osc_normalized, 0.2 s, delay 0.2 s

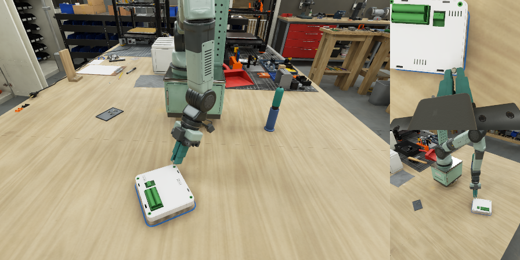R 381 -46 62, 30 -33 -89, -73 -68 0, 8. Camera 887 24 534, -82 -2 -57, -4 100 2

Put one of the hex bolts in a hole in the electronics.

[0.002, 0.002, -0.009, 0.000, 0.000, 0.000, 0.87]
